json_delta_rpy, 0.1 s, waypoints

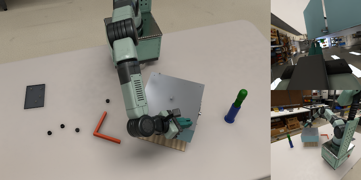R 601 50 225, -12 87 -48, -99 -13 0, 5. Camera 1046 -285 1085, -60 17 -78, 27 96 0

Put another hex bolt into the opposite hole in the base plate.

{"arm": {"position": {"x": 0.0, "y": 0.0, "z": -3.1}, "rotation": {"roll": -0.3, "pitch": -0.1, "yaw": -0.1}, "grip": 0.01}}
